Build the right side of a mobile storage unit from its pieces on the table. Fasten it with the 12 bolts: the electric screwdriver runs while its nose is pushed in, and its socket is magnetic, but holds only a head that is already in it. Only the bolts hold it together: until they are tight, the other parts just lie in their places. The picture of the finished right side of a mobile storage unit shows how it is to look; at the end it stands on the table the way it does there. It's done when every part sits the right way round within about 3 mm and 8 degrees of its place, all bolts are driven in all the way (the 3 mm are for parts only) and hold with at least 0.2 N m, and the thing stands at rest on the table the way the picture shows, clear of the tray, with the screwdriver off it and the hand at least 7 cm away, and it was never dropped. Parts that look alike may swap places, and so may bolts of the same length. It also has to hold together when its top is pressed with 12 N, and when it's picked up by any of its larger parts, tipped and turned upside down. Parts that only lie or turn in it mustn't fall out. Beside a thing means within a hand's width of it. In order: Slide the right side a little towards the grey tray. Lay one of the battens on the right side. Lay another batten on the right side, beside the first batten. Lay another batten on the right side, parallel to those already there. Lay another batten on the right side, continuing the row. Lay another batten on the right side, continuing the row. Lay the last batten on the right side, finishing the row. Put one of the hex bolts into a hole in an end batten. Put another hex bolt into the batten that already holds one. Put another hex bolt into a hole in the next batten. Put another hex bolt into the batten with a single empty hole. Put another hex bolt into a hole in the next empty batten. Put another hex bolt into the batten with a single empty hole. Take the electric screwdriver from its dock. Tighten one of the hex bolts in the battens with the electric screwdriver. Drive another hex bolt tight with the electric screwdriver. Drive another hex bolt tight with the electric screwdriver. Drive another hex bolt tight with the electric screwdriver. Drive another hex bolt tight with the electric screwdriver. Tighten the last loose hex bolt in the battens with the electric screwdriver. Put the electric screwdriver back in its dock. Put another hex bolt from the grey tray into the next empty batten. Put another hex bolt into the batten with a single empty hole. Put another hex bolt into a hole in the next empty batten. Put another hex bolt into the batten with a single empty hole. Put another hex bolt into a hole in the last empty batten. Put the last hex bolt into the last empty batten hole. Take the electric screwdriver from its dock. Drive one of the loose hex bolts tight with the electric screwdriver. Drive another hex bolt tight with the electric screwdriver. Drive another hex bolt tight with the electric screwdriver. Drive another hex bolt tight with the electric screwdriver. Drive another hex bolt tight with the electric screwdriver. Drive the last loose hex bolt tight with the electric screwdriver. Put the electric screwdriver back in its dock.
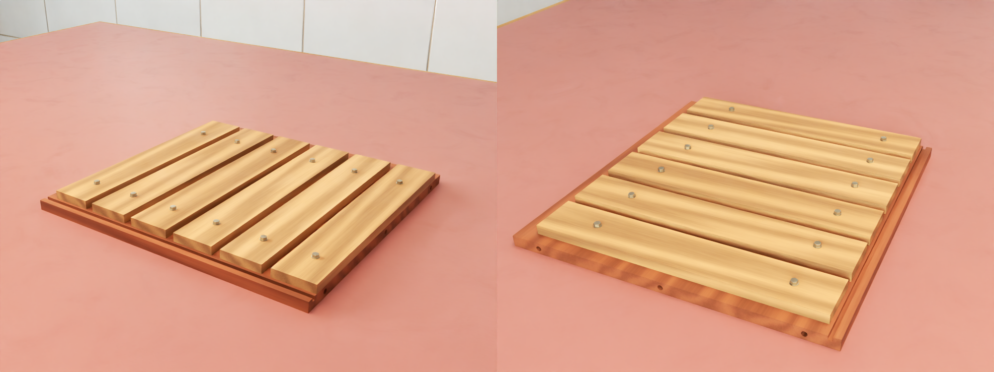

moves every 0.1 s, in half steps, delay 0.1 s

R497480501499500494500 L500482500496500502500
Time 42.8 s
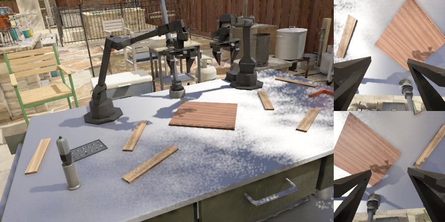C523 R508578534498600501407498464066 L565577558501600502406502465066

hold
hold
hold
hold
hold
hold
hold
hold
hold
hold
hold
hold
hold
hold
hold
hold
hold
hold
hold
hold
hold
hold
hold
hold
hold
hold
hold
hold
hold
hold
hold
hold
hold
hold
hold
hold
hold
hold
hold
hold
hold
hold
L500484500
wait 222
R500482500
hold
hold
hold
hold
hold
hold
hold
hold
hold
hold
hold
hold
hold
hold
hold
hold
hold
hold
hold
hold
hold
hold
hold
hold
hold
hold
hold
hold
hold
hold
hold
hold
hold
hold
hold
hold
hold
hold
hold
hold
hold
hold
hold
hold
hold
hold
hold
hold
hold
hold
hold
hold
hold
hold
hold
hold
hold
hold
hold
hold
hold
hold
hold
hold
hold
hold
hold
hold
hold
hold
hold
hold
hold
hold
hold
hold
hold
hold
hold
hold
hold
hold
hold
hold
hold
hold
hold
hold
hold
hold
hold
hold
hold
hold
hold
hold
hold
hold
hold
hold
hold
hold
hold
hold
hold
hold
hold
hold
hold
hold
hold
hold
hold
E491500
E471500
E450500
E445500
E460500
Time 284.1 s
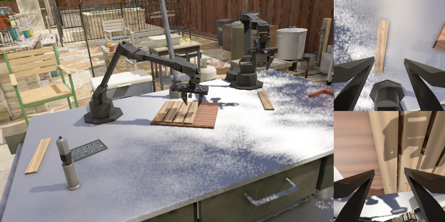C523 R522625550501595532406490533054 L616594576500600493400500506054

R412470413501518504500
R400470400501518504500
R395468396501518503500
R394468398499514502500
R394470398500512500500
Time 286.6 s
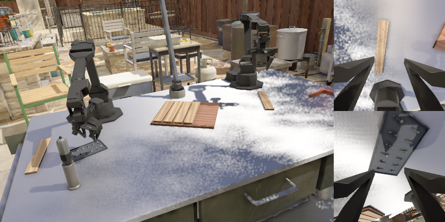C523 R407625479505593537414485549054 L616594576500600493400500506054

R352498475498476493500
R350496480501468492500
R349496484501462490500
R347496490502452488500
R347496494505446487500
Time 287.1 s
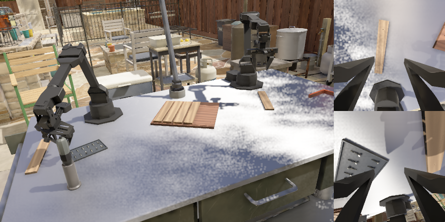C523 R379627476504591541405491529054 L616594576500600493400500506054

R359496496505442485500
R374496495507444486500
R406494496506454489500
R436492496502468494500
R464488494
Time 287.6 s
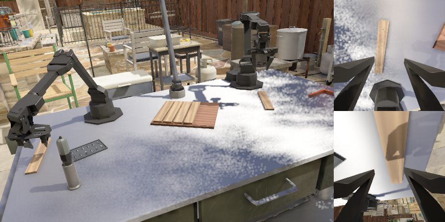C523 R355629477498588547400502492054 L616594576500600493400500506054

R479486493498492499500
R488486492
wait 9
R494490494
R494498498
R496508499497500501500
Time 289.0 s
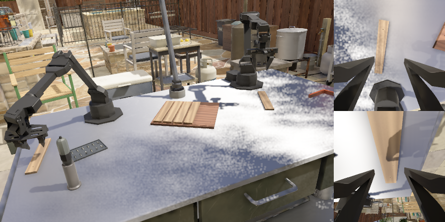C523 R352629477497588548401503487054 L616594576500600493400500506054

R498522499
R500532500
R500534500499502502500
R500526500
R501516498
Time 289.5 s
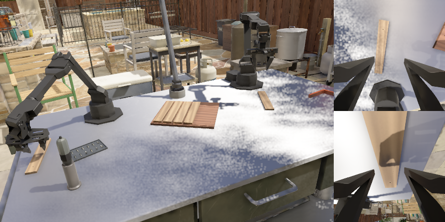C523 R352635477497588547401503486054 L616594576500600493400500506054

hold
hold
hold
hold
hold
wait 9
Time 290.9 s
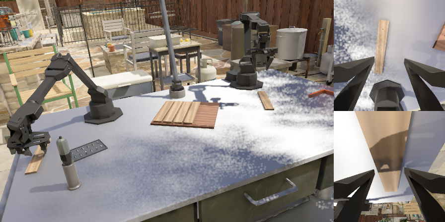C523 R352637477497588548401503487054 L616594576500600493400500506054

R503494499499500502500
hold
hold
hold
hold
R501494496
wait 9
R501492496499500502460
R501492496499500502460
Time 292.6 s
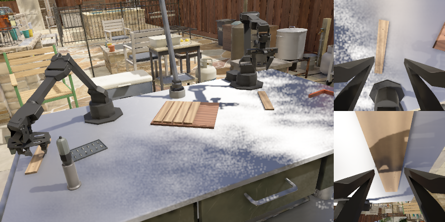C523 R353638477497588548401503487054 L616594576500600493400500506054

R501492496497500501460
R501492496497500501490
R501492496497500501490
R501492496497500501490
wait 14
R501490496 L499490497
R501484496 L503494497
R501474496 L509504499494502500500
R506454494495504502500 L519530500494504498500
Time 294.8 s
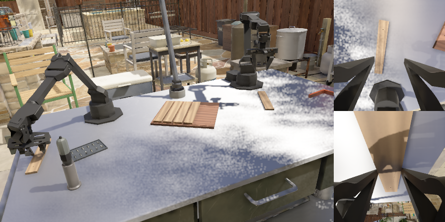C523 R353638477497588548401503487041 L616595576500600492400500506054

R517432489492510504500 L527556501496506499500
R542422483487524508500 L533580501499506497500
R573422479484540509500 L535600502501508498500
R605436478484552509500 L535614504507508498500
R631450483487558508500 L533618503509508499500
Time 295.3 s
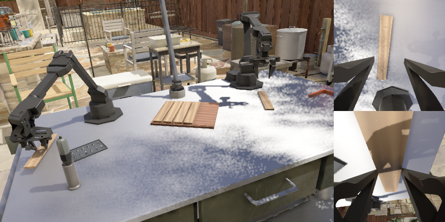C523 R359631476502589546400501503041 L621608577501600492401501511054

R646458489491556507500 L530608506511506500500
R653460493494552506500 L524592509511504500500
R654462496497544503500 L518564509509504499500
R653464500499538504500 L513542505
R652464503499530502500 L508522503502502501500
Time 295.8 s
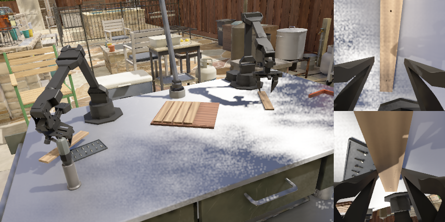C523 R387627475514589543408496540041 L625627578501600500401501515054

R650466507501524503500
R650466513501518503500
R648468519502516501500
R647468527502512501500
R645468533502508501500
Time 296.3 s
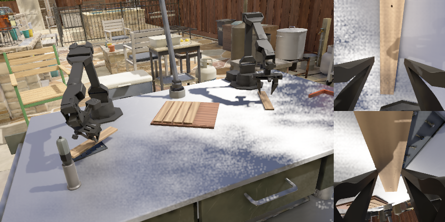C523 R416625478519587545416491554041 L625630579501600501401500515054

R643468539504504501500
R644470543504502501500
R643470547504500501500
R639470550502500501500
R639474552502498501500
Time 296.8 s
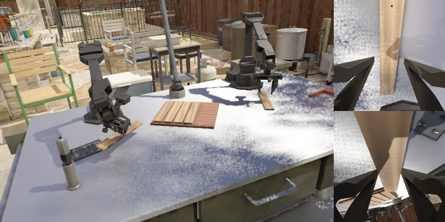C523 R444623487518585550418484556041 L625630579501600501401500515054

R637478549500496500500
R638480554500496500500
R638482560502494501500
R637482568502494501500
R638482573502492501500
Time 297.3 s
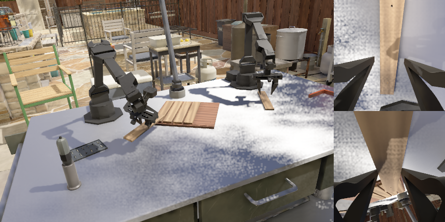C523 R469622499514583553418480553041 L625630579501600501401500515054

R634482578503492499500
R630484581501492498500
R625484583501492496500
R625484583499490496500
R625482585500490494500
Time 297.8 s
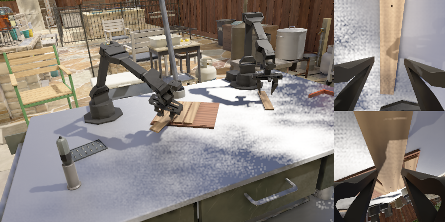C523 R493621515509582556416476548041 L625630579501600501401500515054

R625482589499488491500
R625480591498488489500
R625480591497486486500
R627478590495484483500
R625478585494484481500
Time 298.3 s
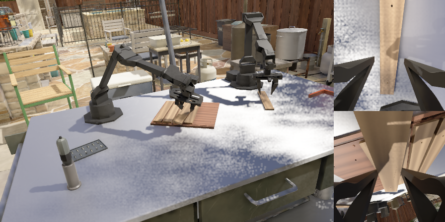C523 R516621533507582557411479541041 L626630579501600501401500515054

R615484577493484478500
R597494567495484479500
R569510546495488483500
R541520527
R524516511
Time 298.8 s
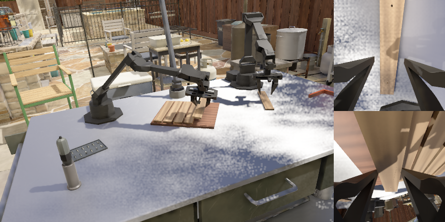C523 R534625546508583555406488532041 L626630579501600501401500515054

R514506503
R510496501
L503496497
hold
hold
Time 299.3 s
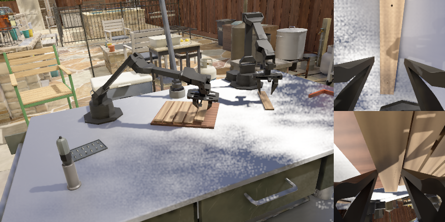C523 R535628547509583555406489532041 L626630579501600501401500515054

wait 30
R506484502
R505486498
R504490495
R504496495501500496500
R505500493
R504502495
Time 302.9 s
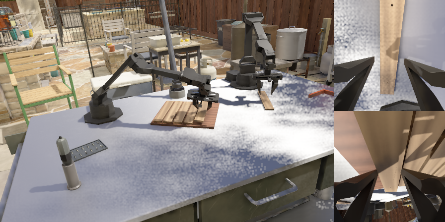C523 R535629547509583555406489531041 L626630579501600501401500515054

R504500495
R503496497
R503494497
hold
hold
